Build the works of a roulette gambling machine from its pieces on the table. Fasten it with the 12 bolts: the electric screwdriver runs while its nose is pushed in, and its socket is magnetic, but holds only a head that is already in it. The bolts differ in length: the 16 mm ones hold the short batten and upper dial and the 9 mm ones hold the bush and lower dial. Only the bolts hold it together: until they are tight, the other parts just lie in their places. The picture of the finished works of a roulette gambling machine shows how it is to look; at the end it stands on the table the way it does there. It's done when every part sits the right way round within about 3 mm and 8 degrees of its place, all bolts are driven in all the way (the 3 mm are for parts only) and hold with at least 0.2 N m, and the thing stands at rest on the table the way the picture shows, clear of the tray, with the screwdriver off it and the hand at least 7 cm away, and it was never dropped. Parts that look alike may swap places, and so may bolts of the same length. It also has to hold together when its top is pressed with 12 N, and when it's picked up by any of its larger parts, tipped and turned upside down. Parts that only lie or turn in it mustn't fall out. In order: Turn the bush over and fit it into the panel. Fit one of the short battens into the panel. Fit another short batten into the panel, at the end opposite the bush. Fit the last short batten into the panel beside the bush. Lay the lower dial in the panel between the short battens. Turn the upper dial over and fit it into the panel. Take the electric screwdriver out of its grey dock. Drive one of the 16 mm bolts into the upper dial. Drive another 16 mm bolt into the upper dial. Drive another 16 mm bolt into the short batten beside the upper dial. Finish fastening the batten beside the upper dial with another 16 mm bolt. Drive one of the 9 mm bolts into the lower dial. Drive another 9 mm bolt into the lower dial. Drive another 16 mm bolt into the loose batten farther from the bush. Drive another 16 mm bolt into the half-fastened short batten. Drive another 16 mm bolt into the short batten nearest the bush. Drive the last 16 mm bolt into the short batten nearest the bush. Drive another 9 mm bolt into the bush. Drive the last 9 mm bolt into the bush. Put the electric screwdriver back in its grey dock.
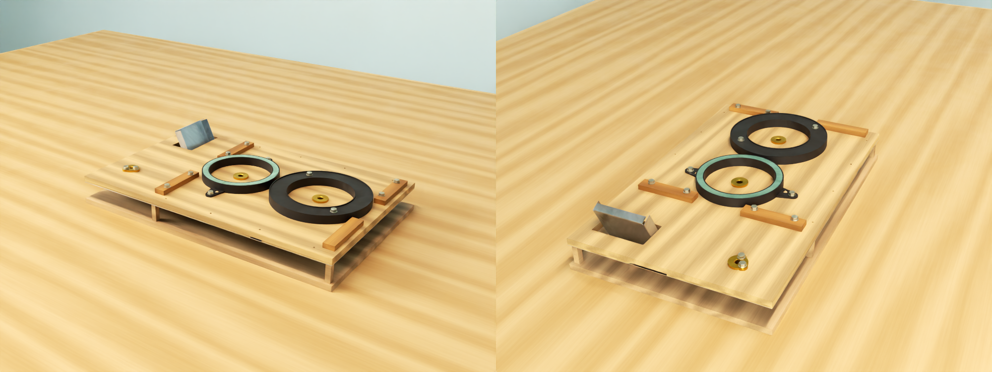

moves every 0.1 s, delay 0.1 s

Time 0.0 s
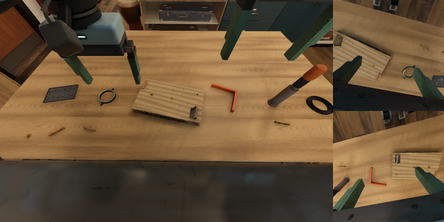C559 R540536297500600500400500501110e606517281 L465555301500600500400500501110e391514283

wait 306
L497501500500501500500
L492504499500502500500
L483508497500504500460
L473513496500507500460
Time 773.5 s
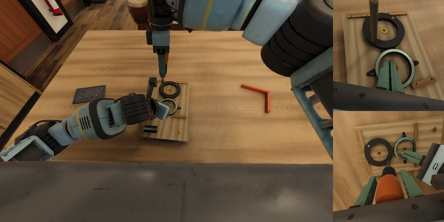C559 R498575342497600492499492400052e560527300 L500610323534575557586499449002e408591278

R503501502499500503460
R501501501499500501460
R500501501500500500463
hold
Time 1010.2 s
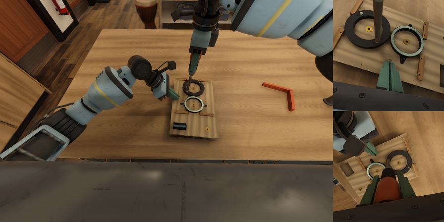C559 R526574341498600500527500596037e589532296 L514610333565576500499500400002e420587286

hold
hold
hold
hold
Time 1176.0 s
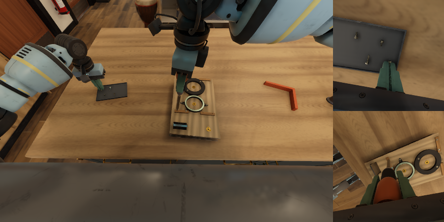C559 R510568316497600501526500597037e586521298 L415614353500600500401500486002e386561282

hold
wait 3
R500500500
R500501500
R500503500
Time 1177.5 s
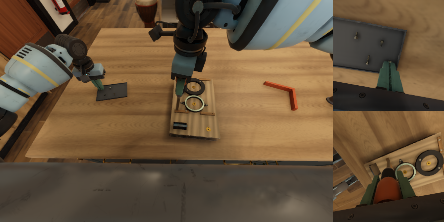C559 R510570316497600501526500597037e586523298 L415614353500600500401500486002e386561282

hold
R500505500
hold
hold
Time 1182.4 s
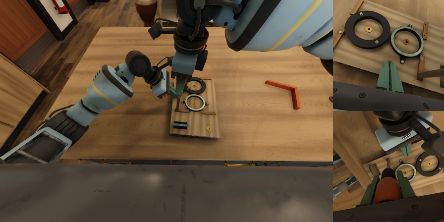C559 R511569314497600501527500596037e587526296 L513602332565576500499500400002e421585286

R500491500
R500496500
hold
hold
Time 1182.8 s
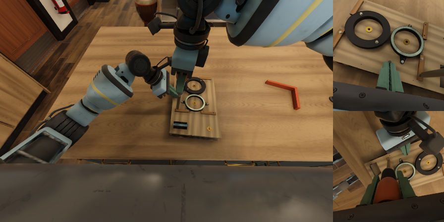C559 R512566314498600501527500596037e587525296 L513602332565576500499500400002e421585286

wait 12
R500497501 L500503500e499497502
R500494501 L500499500
R499488503 L500495500
R498481507 L499491500500501500500
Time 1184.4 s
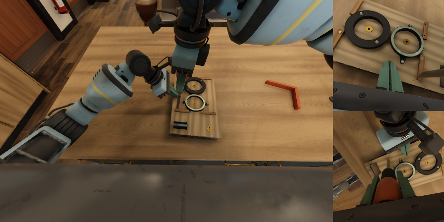C559 R512565314498600501527500596037e586523296 L513601332564577499499500400002e421584286

R498474512 L498487500499502496500
R498470518e491480498 L498485501498505491500
R497466524e487471496 L497484502496508485500
R495465527e482470496 L497483503495511478500
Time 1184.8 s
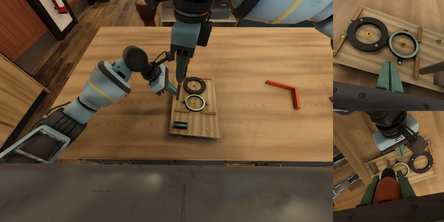C559 R511553321498600500527500596037e582515295 L512595332571570494494498400002e420584286

R495469527e481473495 L496483503494513473500
R497476525 L495484503494514470500
R499485520500500500500 L495485503494513471500
R499493514 L495486503495511474500
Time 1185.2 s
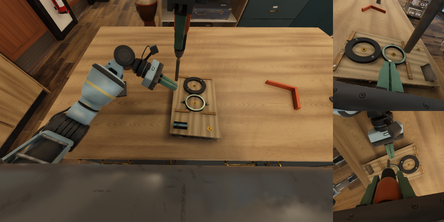C559 R509541332498600500527500596037e574507294 L510588333590535473473496404002e424588284

R499499508 L495490502496508480500
R499502502 L496494501498505488500
R499502500 L498496500499503494500
L500498500
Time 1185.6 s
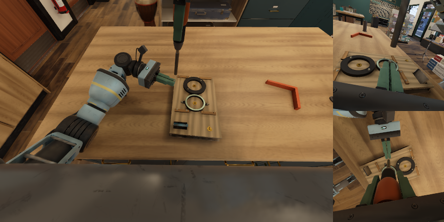C559 R509541334498600500527500596037e572507294 L508584334592509462462500407002e429589284

hold
hold
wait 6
L501498500
L501495500
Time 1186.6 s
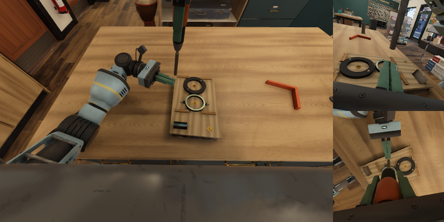C559 R509541335498600500527500596037e572507294 L508584334592509462462500408002e430588284

L502493500
L502493500
L501492500
L501492500
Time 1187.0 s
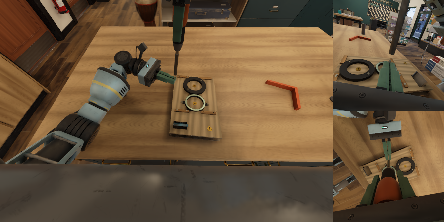C559 R509541335498600500527500596037e572507294 L509581334592509462462500408002e430588285

L501493500
L500494500
hold
L500499500
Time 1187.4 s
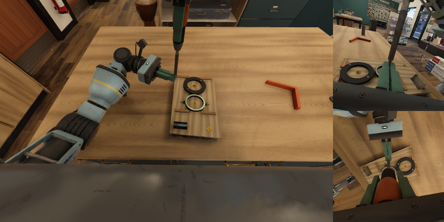C559 R509541335498600500527500596037e572507294 L509578334592509462462500408002e430587285

hold
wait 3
L500499500
L500498500
L500496500
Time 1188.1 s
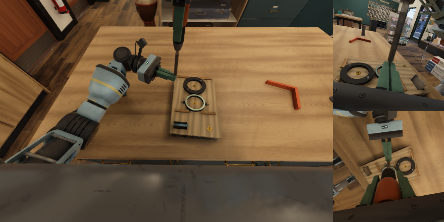C559 R509541335498600500527500596037e572507294 L509578334592509462462500408002e430587285

L500495499
L500493499
L501492500
L501493500
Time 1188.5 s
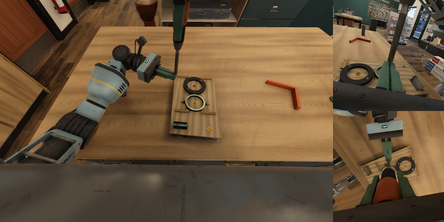C559 R509540335498600500527501596037e572507294 L509576334592510462462500408002e429586286

L501496500
L500500500
L501503500
L501503500
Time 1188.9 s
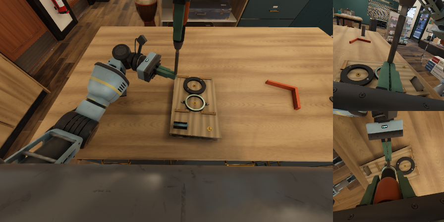C559 R509540335498600500527500596037e572507294 L510576334592509462462500408001e430586286

hold
hold
hold
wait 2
L500500500500500500514
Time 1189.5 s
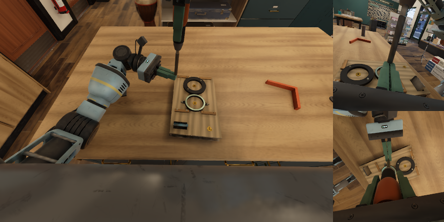C559 R509541335498600500527500596037e572507294 L510577334592509462462500408001e430587286

L500500500500500500510
hold
hold
R500497499 L498500500
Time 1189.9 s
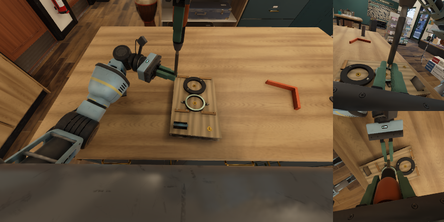C559 R509541335498600500527500596037e572507294 L510577334592509462462500408011e430587286

R500495499 L495500502
R499493499 L493500503
R499492500 L492499503501500500500
R502492498 L490500503505501500500
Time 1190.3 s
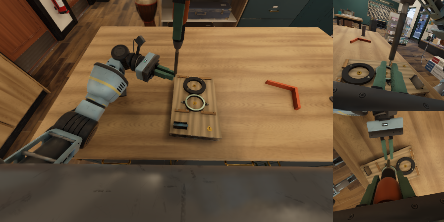C559 R508539335498600500527500596037e572506294 L507576335592509462462500408011e429586286

R507494495 L486501504511501499500
R510497493 L482503504519503498500
R510501493e515498497 L480506504527505499500
R509503493 L479507504532506499500
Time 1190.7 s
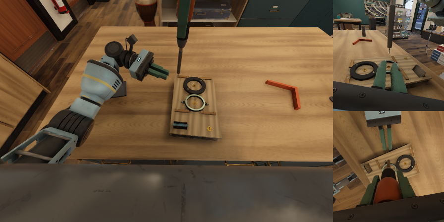C559 R512538332497600500527500596037e576505293 L500578337591518462458526413011e425583287

R509504492 L479508504535508498500
R509505492 L479509503536510498500
R510504493 L479508504536511498500
R511504492 L479508504535513499500
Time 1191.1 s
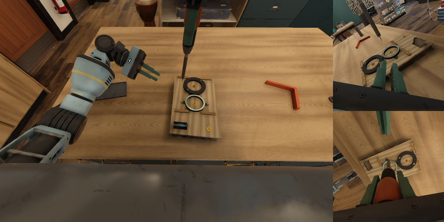C559 R516541329498600500527500596037e582507293 L490582339586536464450567446011e420581288

R512505491 L480507503534515499500
R512507491 L480507503533516499500
R512508491 L479507504533517499500
R512508491 L478508505532519500500
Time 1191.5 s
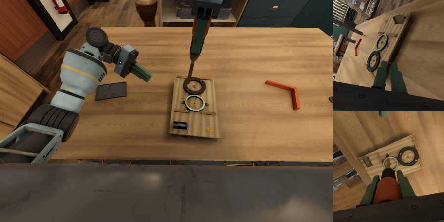C559 R522545324498600500527500596037e589509291 L480586341577554468444583506011e416578288

R511507491500500501500 L478509504531520501500
R511507492 L479509503530521501500e481489501
R511507492 L479508503529523501500
R511508492 L478507503528524501500e485489500
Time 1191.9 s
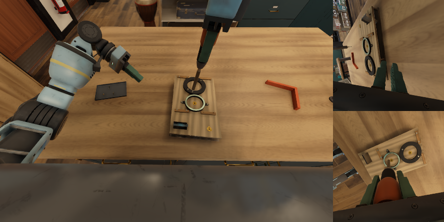C559 R526548321497600501527500596037e596512289 L471589342568567471452571552011e409574289

R511508492 L478507504527525501500
R511509493 L478507504526526502500
R510508493 L479507504525527503500e485486500
R510507492e512501494 L478507504524528503500
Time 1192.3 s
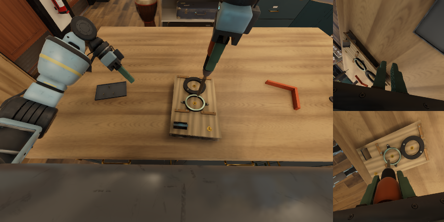C559 R531552318497600501527500596037e602514287 L462592344555580476480540589011e403569288

R510507491 L477507503523529504500
R510507491 L479507503521530504500
R510508491 L477507503519531505500
R509507492 L476506504518532506500
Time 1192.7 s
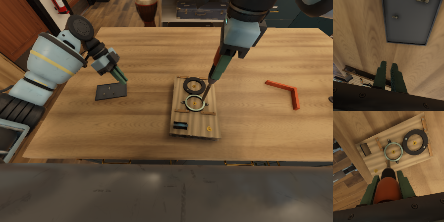C559 R535556314497600501527500596037e607516285 L452596345541590482522509597011e399566288

R507507494 L476506504518533506500
R506506496 L478506504516533506500
R505505496 L479507504514533507500
R505505496 L478506505513534508500
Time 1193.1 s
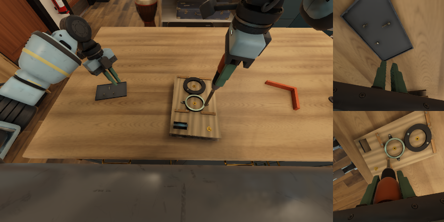C559 R538559312497600500527501596037e610518283 L442598347524596489567492574011e395563286

R504505496 L478505504512535508500
R502504497 L478506503510534509500
R501503499 L479506503508532509500
R501502500 L482507504506528508500
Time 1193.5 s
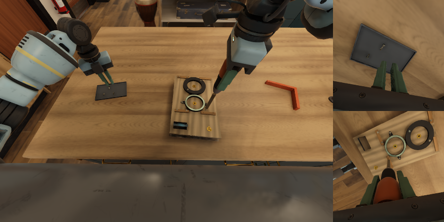C559 R539561311497600500527500596037e612519282 L431601349506600497597495525011e392561285

R501501500 L487510503504521506500
R500501500 L492513502502513504500
R499501500 L495514501501506502500
R499501500 L498512500
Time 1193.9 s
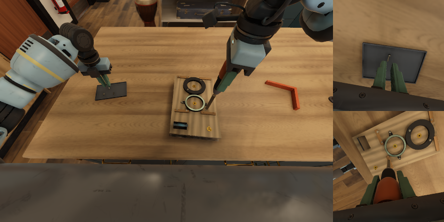C559 R540562311497600500527501596037e612520282 L428606350500600499600500508011e391562284

L500508499
L500504500500500500500
hold
L500501500
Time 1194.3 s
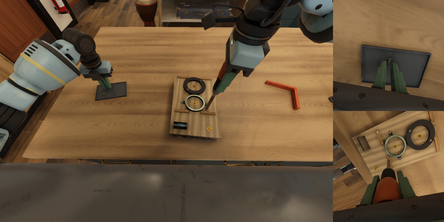C559 R539562311497600500527501596037e612520282 L428608350500600499600500508011e391563284

hold
hold
hold
hold
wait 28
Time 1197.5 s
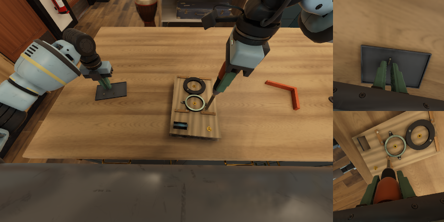C559 R539562311497600500527501596037e612520282 L428609350500600499600500508011e391563284

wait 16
R500500500 L500501500
R499502501 L501504501
R498504501 L501506502
R498504500 L500507501
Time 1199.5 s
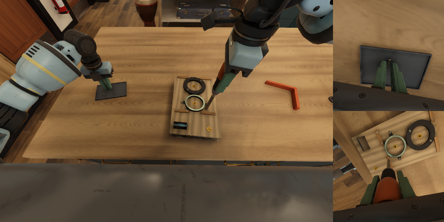C559 R539564311497600500527501596037e612520283 L428610350500600499600500508011e391563284

L500505500
R500500500 L500502500501501500500
hold
L500500500500500500489
